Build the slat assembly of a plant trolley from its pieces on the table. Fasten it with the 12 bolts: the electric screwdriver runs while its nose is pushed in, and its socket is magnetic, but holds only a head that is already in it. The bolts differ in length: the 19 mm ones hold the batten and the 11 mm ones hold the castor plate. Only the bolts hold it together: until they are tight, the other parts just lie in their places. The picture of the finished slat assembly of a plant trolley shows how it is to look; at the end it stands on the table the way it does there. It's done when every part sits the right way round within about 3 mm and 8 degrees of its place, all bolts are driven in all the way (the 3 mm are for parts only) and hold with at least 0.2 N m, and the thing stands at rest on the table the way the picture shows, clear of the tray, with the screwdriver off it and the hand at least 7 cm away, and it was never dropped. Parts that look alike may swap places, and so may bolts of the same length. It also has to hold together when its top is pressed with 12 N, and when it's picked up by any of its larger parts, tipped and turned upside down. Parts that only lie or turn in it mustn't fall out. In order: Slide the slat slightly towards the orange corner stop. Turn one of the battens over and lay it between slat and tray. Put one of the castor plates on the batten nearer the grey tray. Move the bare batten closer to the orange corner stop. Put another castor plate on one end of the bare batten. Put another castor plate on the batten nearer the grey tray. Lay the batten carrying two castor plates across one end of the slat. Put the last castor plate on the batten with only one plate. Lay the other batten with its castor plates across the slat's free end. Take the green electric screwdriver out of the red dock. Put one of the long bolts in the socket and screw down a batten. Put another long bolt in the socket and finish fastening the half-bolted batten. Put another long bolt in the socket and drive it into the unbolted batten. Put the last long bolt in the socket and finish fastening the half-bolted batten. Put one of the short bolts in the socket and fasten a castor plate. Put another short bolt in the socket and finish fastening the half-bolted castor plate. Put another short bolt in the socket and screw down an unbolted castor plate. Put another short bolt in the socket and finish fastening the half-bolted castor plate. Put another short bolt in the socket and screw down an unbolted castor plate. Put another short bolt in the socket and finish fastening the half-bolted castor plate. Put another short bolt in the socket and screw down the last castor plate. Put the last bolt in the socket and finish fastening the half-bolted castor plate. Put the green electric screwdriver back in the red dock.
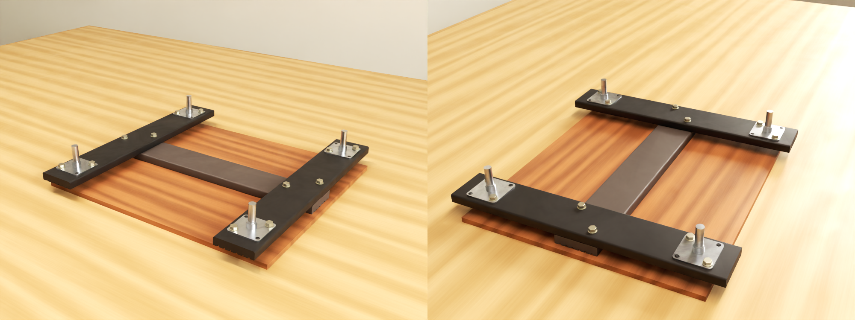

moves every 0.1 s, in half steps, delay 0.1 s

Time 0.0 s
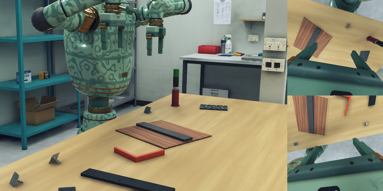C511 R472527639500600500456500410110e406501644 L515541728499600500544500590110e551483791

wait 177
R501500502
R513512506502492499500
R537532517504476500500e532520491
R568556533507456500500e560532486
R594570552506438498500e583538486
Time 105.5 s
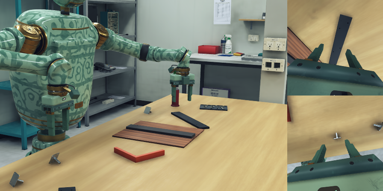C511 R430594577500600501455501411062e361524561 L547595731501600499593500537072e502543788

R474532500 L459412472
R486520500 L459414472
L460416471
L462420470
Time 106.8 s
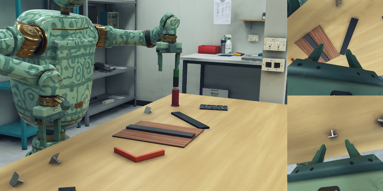C511 R424602577500600501455501411062e358522562 L530559718500600499593500537072e509526784

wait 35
R500504500
R501510502498500501500
R505522504
R506532506499502498500
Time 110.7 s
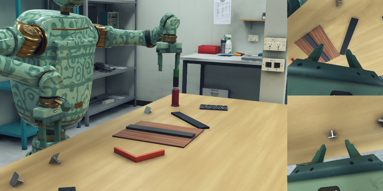C511 R425604577499600500455500411062e358523562 L530559718500600499593500537072e509526784

R505540504499504498500
R502542503
R501540502
R500534500
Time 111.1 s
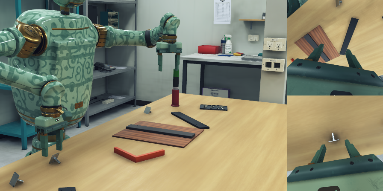C511 R426612578500600500454500411062e361527561 L530559718500600499593500537072e509526784

R499526498
R498516501
R498508501
hold
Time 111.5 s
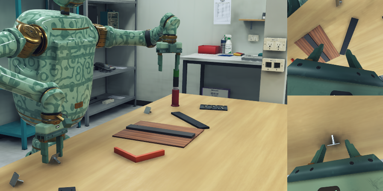C511 R426617577500600500454500411062e363529560 L530559718500600499593500537072e509526784

R500500500
R500500500500500500460
R500500500500500500460
R500500500500500500460
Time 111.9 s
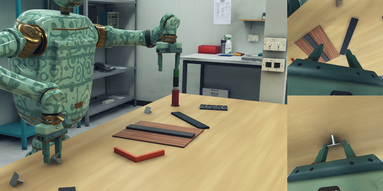C511 R426617578500600500454500411037e363530560 L530559718500600499593500537072e509526784

R498498501500500500490
R498498501500500500490
R500500500500500500490
R500500500
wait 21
R500498500
R498492501
R499484503 L499500498500498500478
